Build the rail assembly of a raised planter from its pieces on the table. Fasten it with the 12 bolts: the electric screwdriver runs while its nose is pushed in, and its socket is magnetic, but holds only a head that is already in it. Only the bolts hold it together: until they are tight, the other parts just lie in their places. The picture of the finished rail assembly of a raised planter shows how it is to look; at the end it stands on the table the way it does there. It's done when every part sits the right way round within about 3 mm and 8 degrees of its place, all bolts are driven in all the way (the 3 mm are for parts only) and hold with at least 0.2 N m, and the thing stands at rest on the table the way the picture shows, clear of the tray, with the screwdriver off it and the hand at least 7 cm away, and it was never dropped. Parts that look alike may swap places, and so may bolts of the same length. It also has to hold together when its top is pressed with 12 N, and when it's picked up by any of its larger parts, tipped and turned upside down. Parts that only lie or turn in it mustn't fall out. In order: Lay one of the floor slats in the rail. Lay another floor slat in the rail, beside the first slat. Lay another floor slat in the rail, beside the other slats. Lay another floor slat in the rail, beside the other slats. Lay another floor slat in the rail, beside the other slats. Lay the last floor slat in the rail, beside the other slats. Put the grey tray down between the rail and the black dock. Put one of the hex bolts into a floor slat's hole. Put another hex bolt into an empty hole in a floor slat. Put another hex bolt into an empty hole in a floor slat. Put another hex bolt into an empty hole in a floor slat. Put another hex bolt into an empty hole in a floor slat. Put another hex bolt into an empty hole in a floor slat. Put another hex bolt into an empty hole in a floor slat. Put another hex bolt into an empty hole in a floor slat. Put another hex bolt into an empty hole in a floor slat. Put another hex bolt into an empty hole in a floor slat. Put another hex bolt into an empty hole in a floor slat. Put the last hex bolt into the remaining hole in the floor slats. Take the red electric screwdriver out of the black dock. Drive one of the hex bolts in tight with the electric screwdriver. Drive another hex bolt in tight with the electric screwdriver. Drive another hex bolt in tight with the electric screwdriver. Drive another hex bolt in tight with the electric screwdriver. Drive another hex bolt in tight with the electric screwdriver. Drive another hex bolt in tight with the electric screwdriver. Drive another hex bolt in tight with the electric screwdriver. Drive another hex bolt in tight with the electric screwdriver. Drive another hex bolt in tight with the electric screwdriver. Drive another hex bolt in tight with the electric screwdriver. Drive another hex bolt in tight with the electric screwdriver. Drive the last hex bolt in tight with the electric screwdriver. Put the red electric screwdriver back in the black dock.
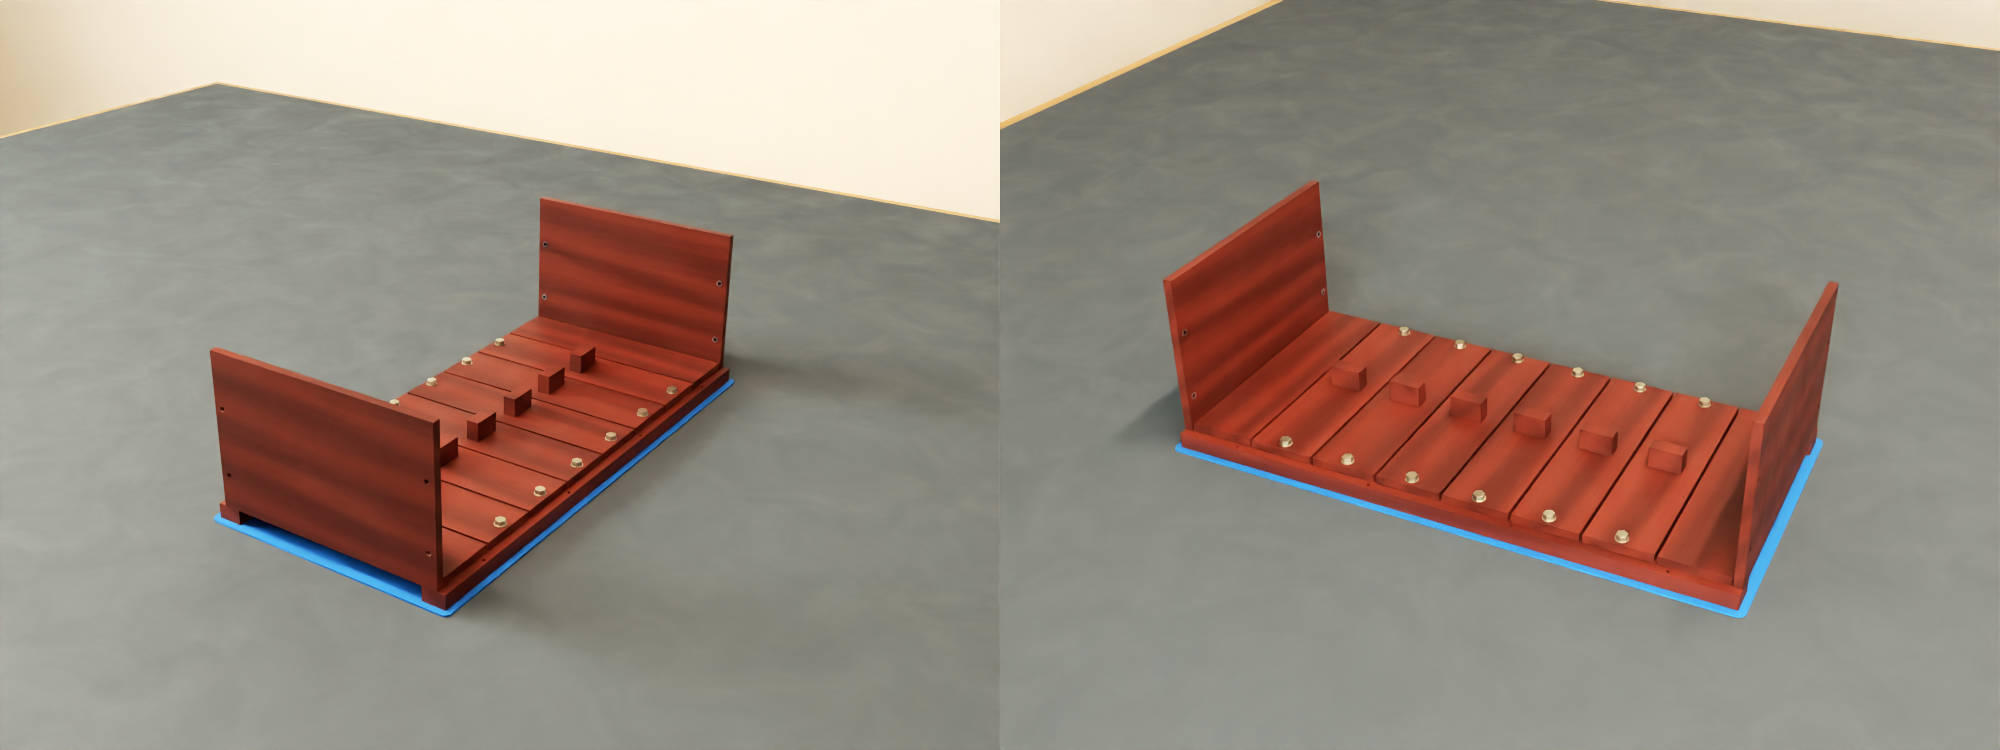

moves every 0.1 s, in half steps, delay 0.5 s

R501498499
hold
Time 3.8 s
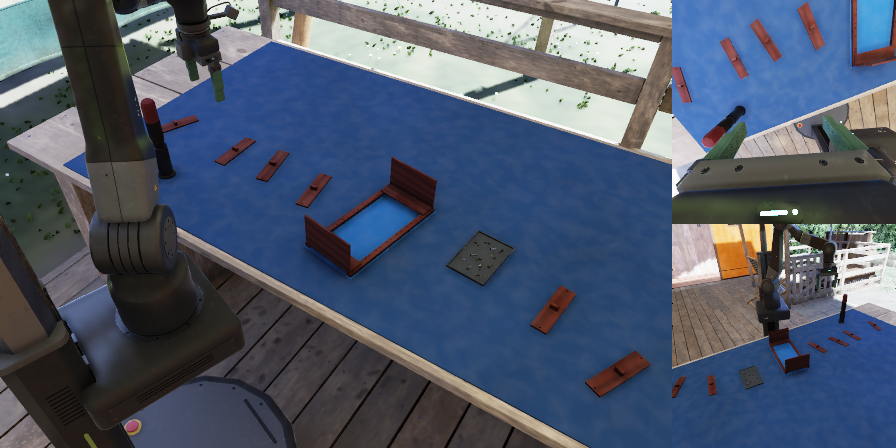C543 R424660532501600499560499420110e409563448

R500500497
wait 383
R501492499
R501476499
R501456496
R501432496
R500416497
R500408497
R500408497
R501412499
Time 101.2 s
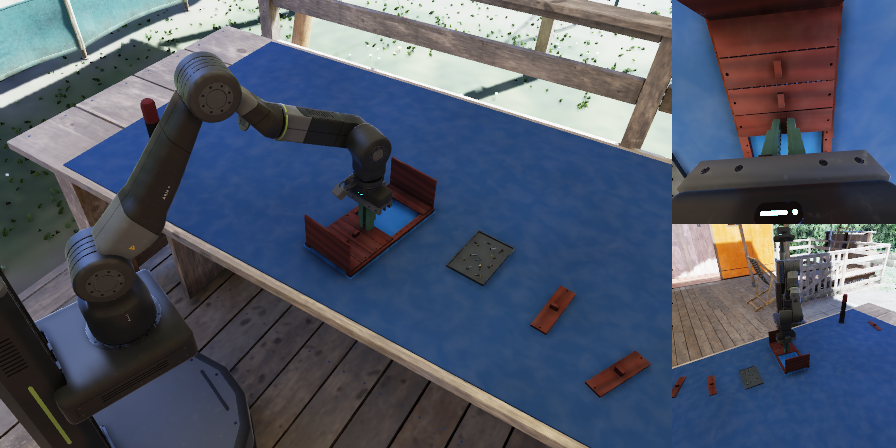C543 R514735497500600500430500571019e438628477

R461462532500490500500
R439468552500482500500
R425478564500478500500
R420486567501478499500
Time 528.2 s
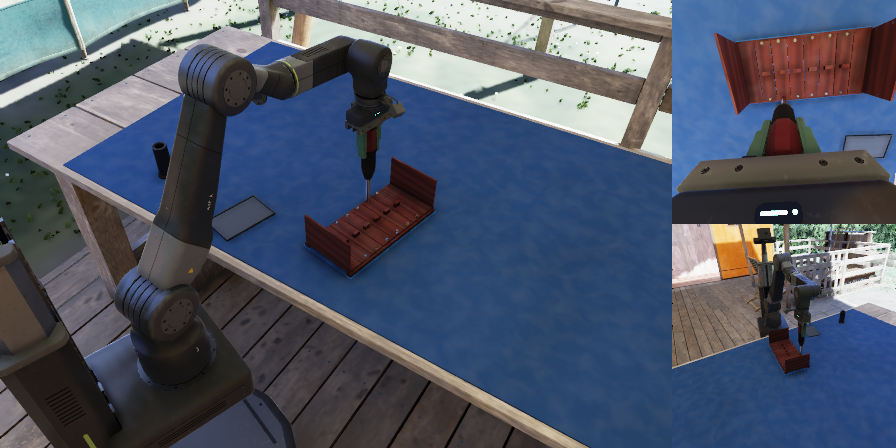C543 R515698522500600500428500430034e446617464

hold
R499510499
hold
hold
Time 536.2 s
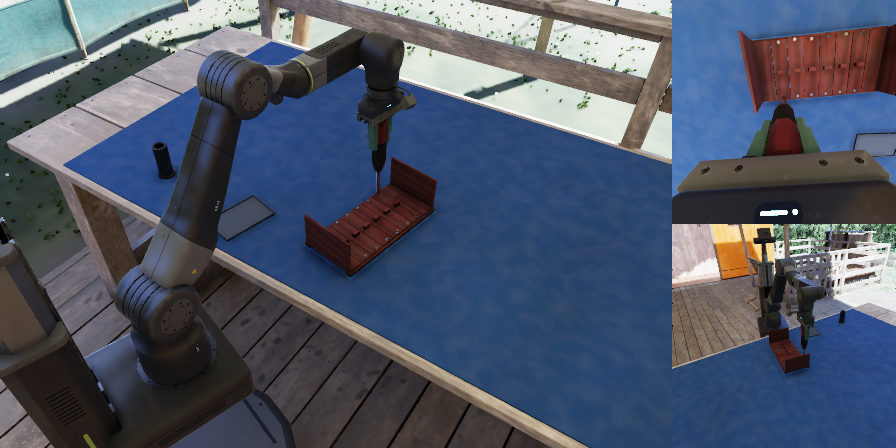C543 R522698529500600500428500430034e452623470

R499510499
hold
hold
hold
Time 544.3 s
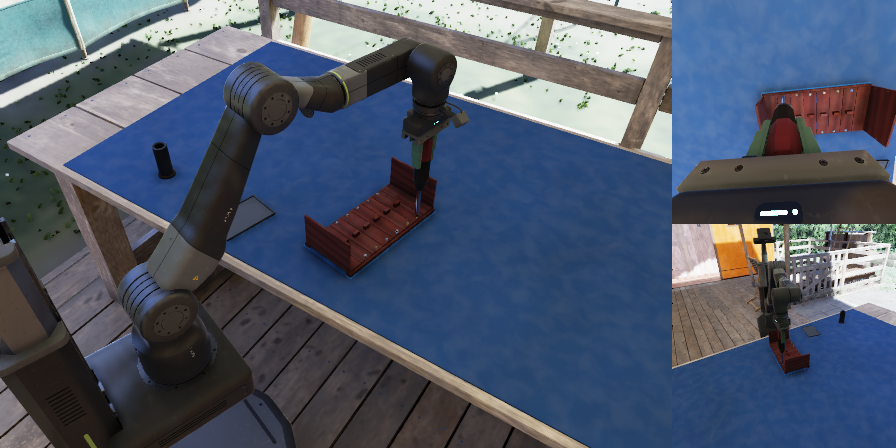C543 R545694505499600500428499430034e464625462

R499506499
R499508499
hold
R499506501
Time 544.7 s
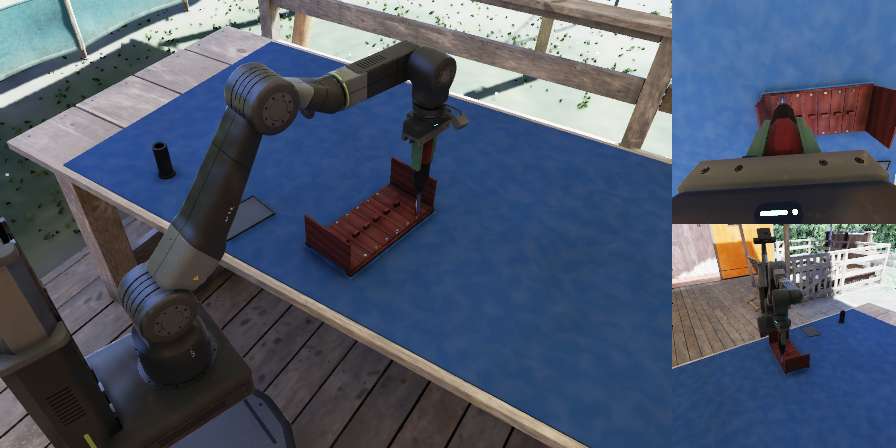C543 R545696506499600499428499430034e464626462

R499508501
hold
R499508499
hold
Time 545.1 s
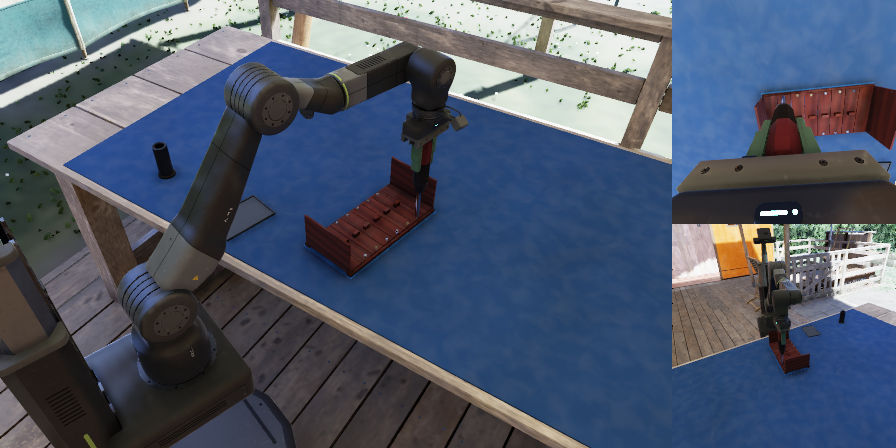C543 R545697506500600499428499430034e464626462

R499506499
R499508499
hold
R499508499
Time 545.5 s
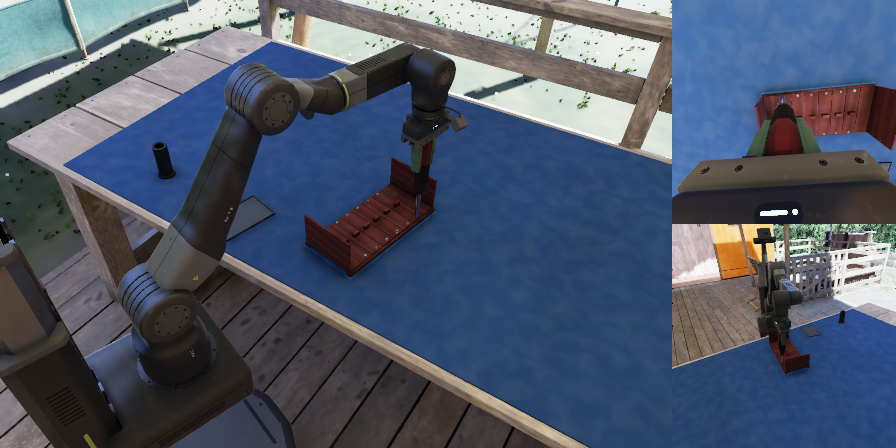C543 R545697506500600499428499430034e464626463

hold
R499508499
hold
R499510499
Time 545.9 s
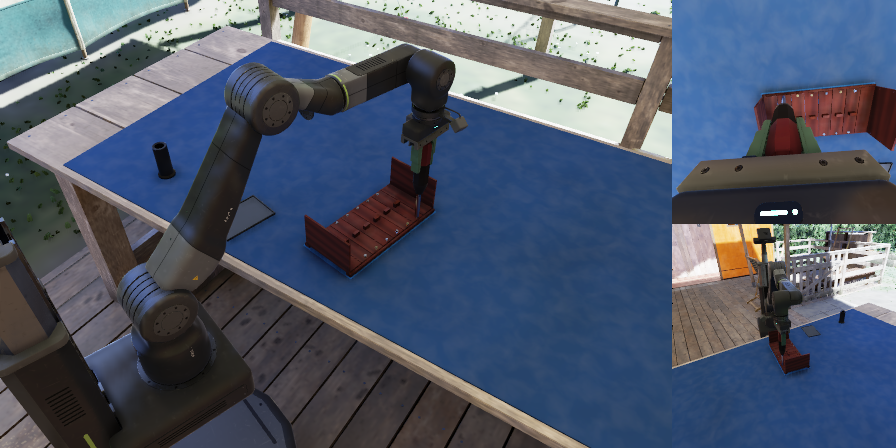C543 R545698506500600499428499430034e464626463

hold
hold
hold
hold
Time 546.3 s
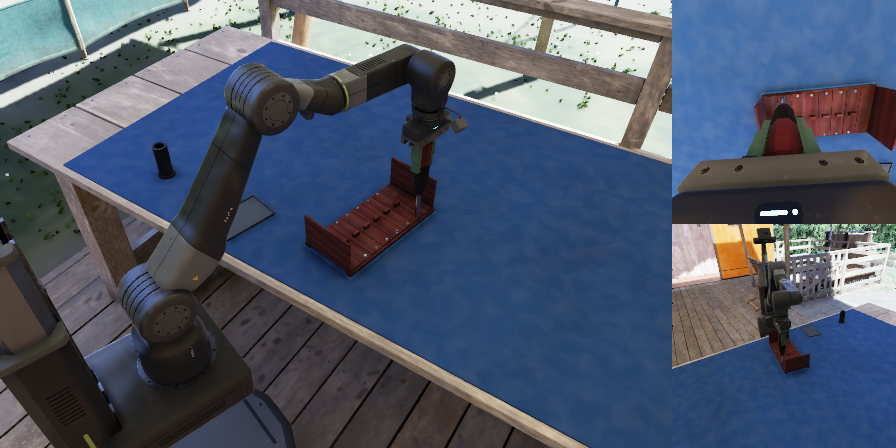C543 R545698506500600500428499430034e464626463

hold
hold
hold
hold
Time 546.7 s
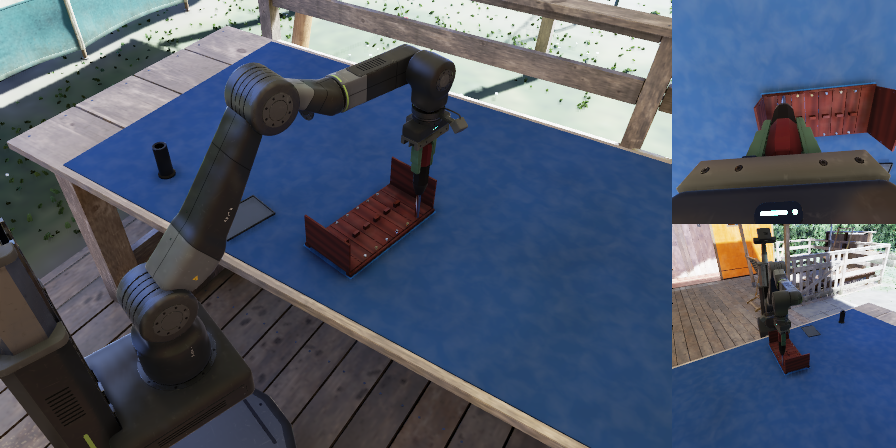C543 R545698506499600500428499430034e464626463

hold
hold
R499508499
hold
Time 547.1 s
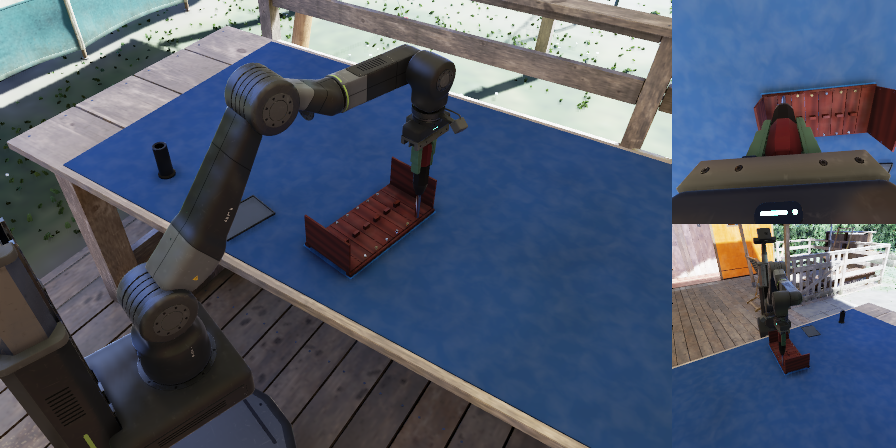C543 R545698506499600500428499430034e464626463

hold
R497508500
hold
R499508499
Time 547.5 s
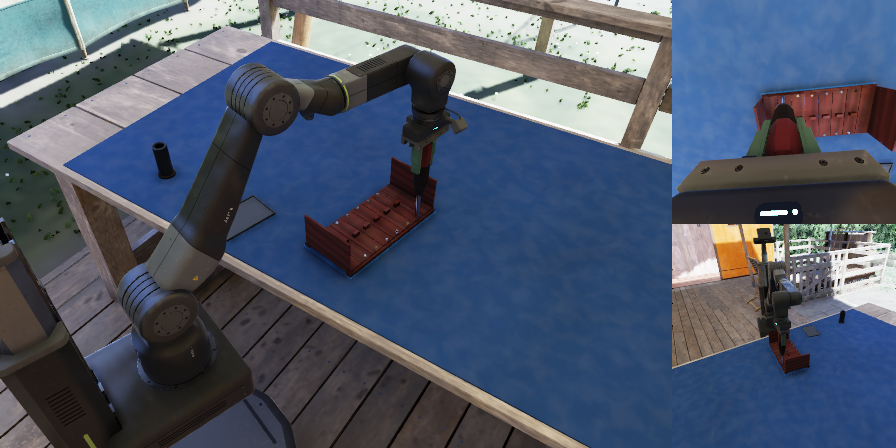C543 R545698506499600499428499430034e464626463

R499508499
hold
R499510499
hold
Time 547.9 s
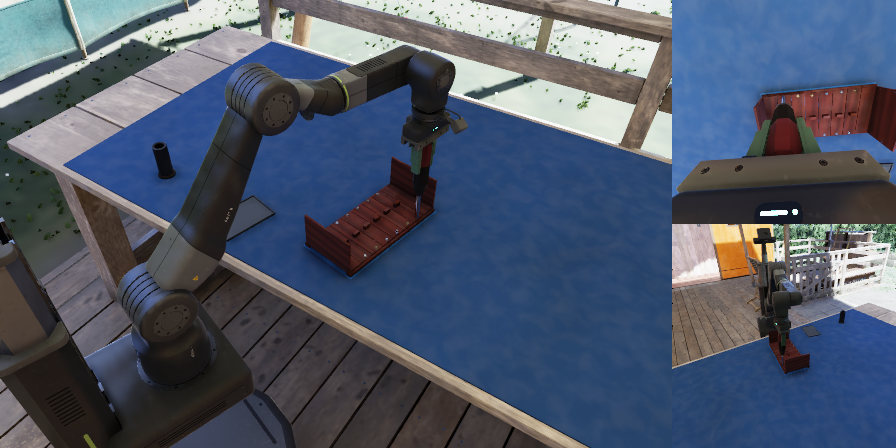C543 R545698506500600499428499430034e464626463

R499508499
hold
hold
R497510500
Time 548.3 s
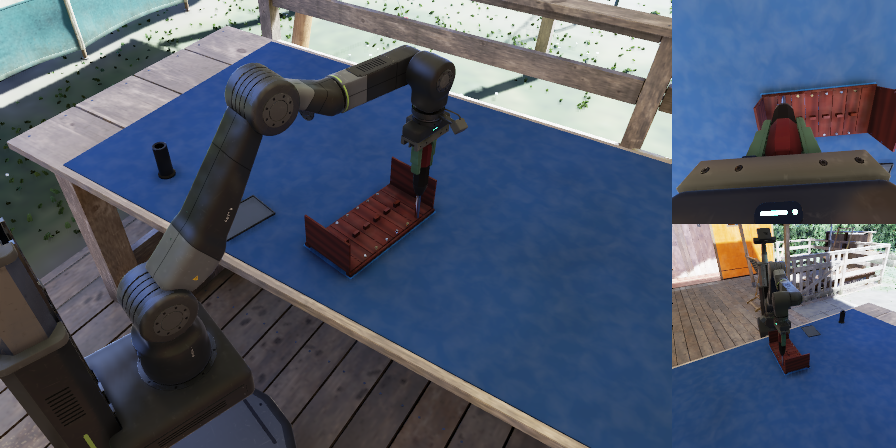C543 R545698506499600499428499430034e464626463

hold
hold
hold
hold
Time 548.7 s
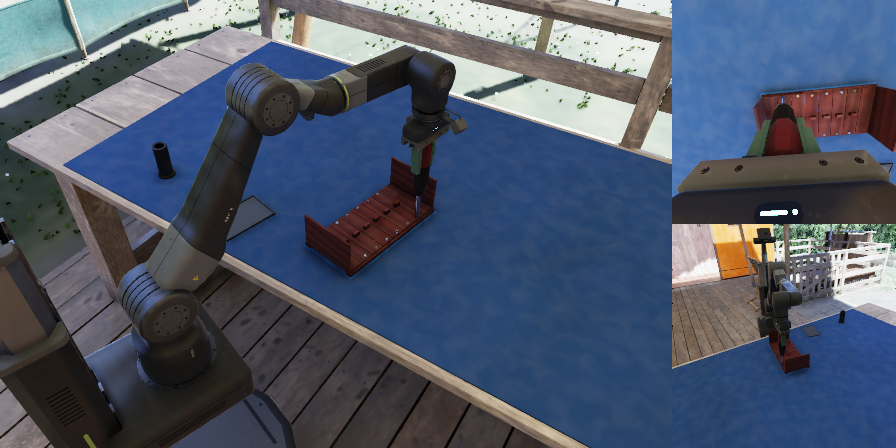C543 R545698506499600499428499430034e464626463

R499508499
hold
hold
hold
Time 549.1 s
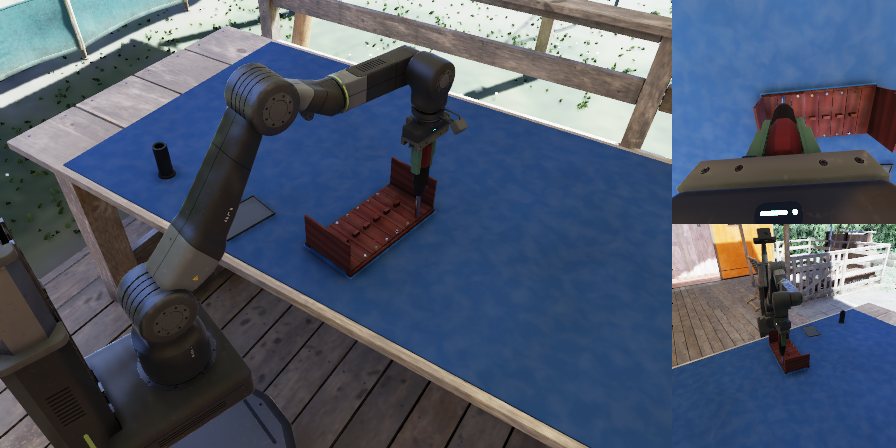C543 R545699506500600499428499430034e464626463

hold
hold
hold
hold
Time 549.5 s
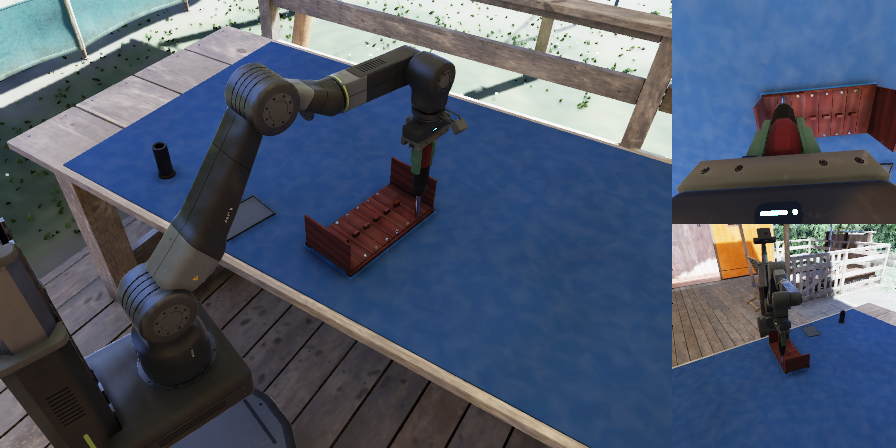C543 R545699506499600499428499430034e464626463

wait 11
R497484500
R496456499
R488456489
R478472476501500499500
R472494471501500499500
R472498471
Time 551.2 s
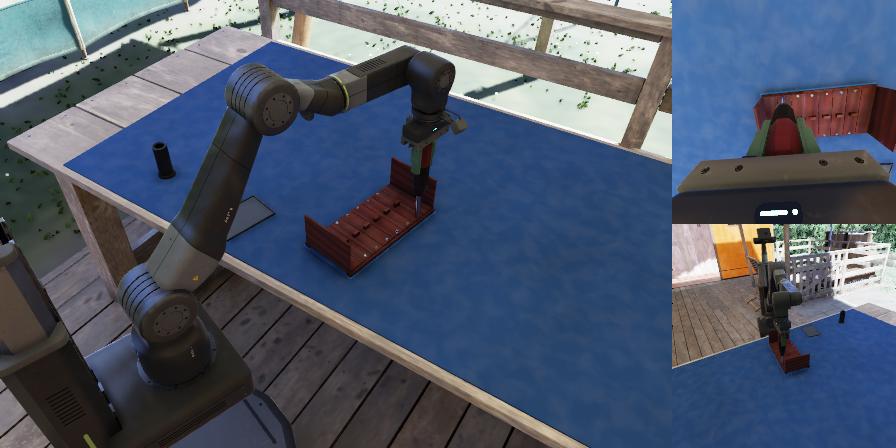C543 R545698506499600499428499430034e464626463

R478502476
R487506485
R494506492
hold
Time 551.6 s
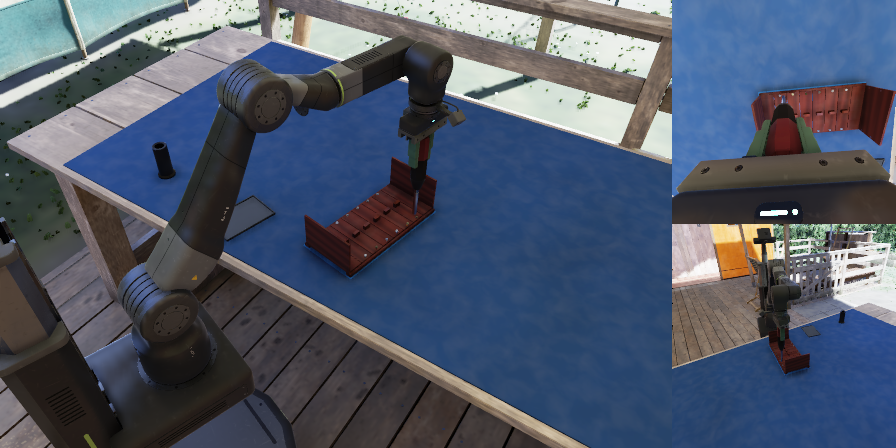C543 R542692503500600500428500430034e461623460

R499496499
hold
hold
hold
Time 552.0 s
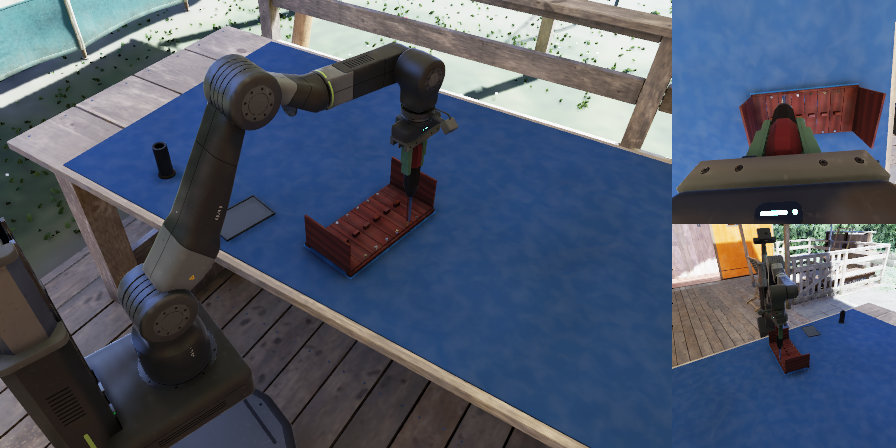C543 R538694499500600500428500430034e457619456

hold
hold
hold
hold
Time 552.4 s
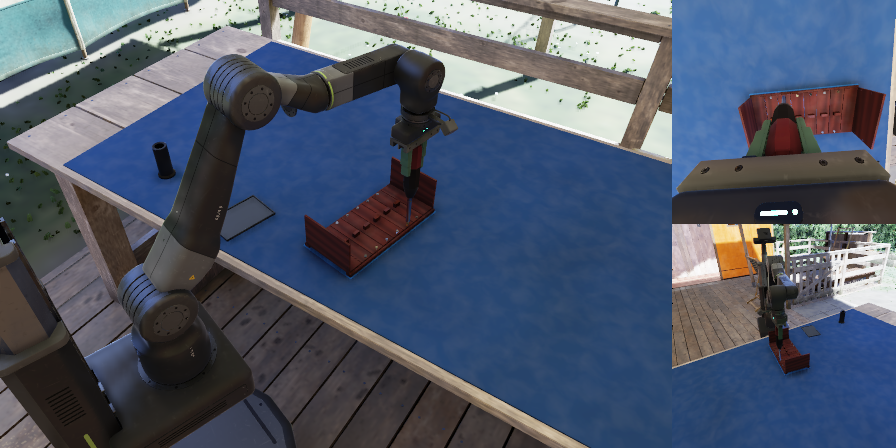C543 R538694499500600500428500430034e457619456

hold
hold
hold
hold
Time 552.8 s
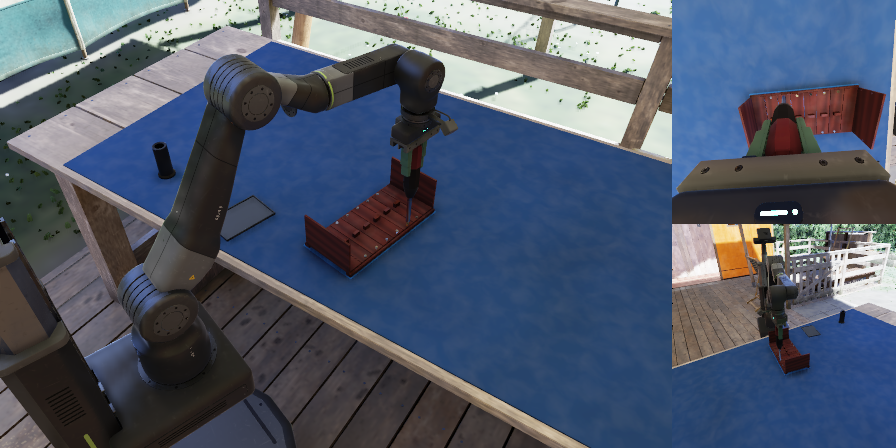C543 R538694499500600500428500430034e457619456

hold
hold
hold
hold
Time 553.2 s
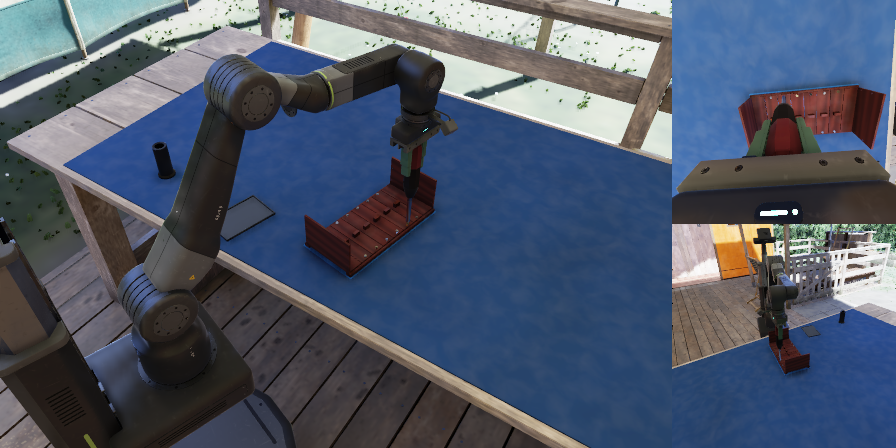C543 R538694499500600500428500430034e457619456

hold
hold
R499500499
R499504499
R500506500
R500504500
R499502499
R497498500501500499500
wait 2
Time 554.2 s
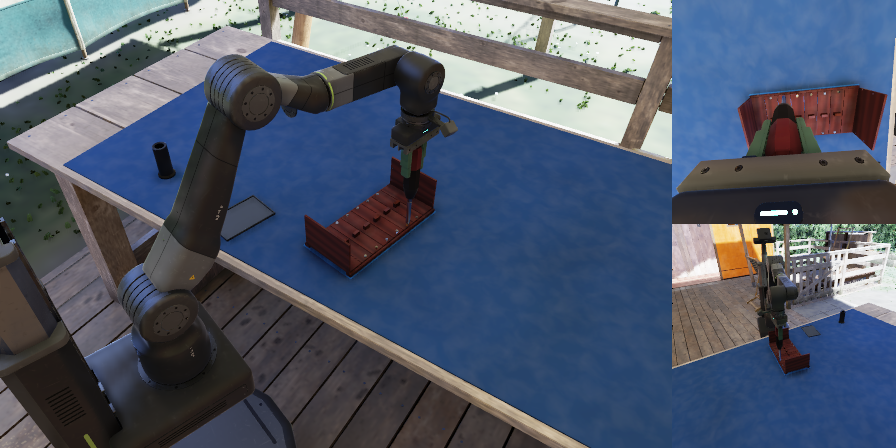C543 R538695499500600500428500430034e457619456

R497496500
hold
hold
hold
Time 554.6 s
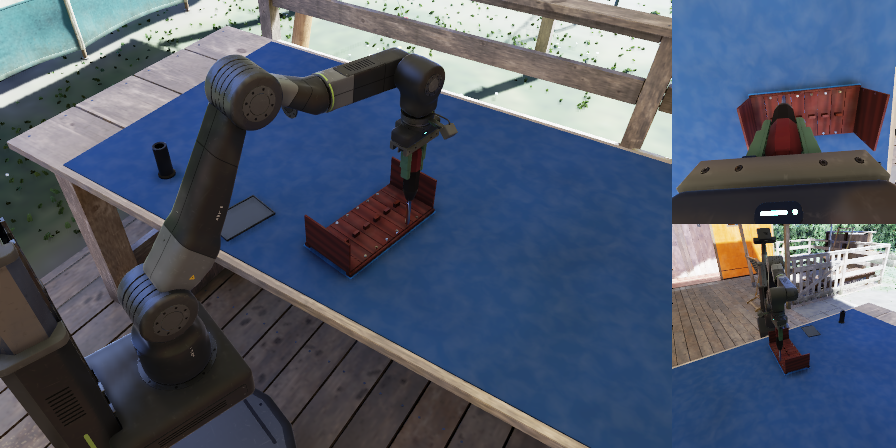C543 R538696499500600500428500430034e458619457

hold
R500498500
R500504500
R499506499
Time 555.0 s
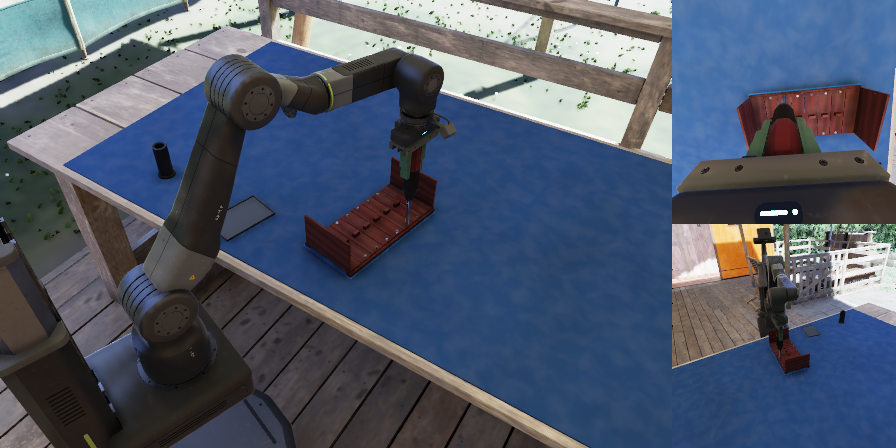C543 R538696499500600500428500430034e457619457

R499508499
R500506500
R500508500
hold
R499508499
hold
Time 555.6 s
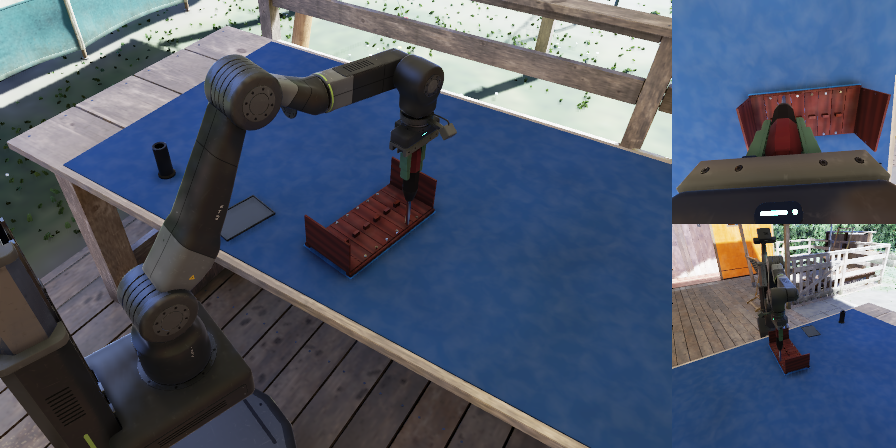C543 R538697499500600500428500430034e458619457

hold
R499508501
hold
R500508500
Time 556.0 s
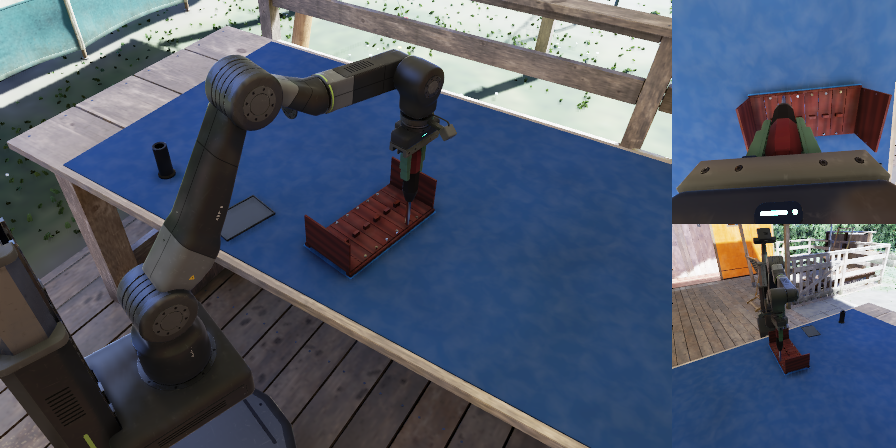C543 R538697499500600500428500430034e458620457

hold
hold
R499510499
hold
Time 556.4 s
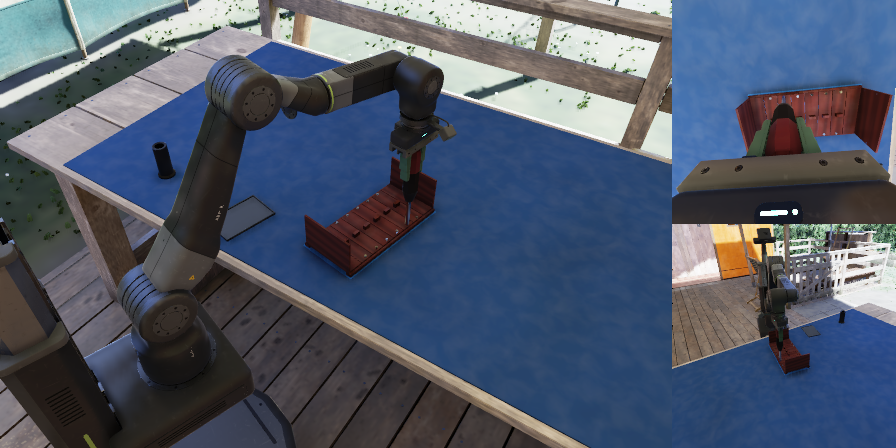C543 R538698499500600500428500430034e458620457

hold
R500508500
hold
hold
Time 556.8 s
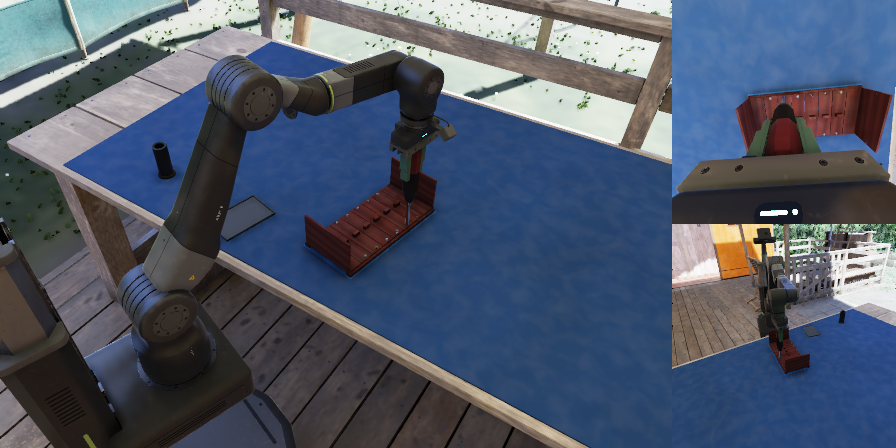C543 R538698499500600500428500430034e458620457

R499510501
hold
hold
R499508499
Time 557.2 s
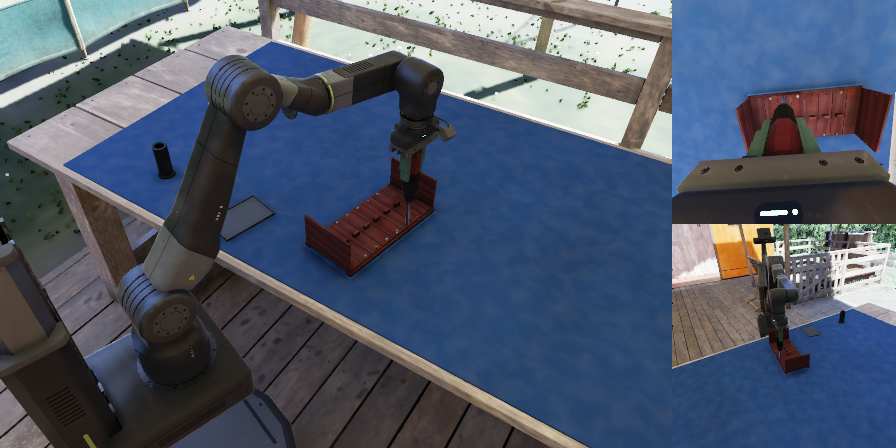C543 R538698499500600500428500430034e458620457

hold
R500508500
R500510500
hold
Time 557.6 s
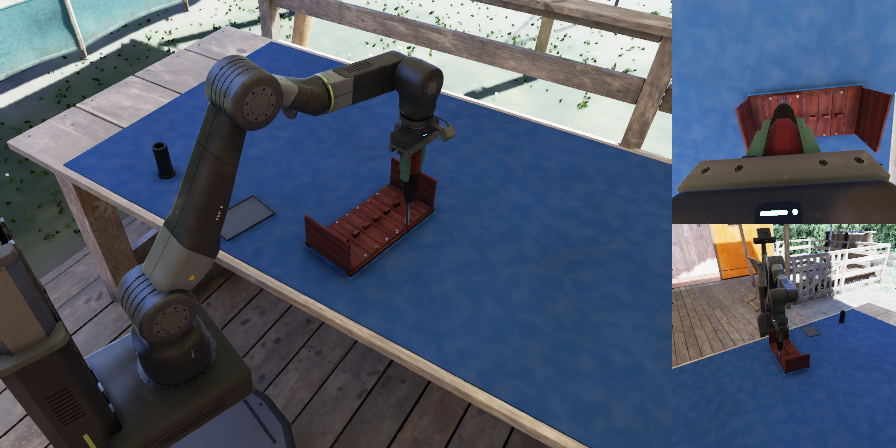C543 R538698499500600500428500430034e458620457

hold
R500508500
hold
hold
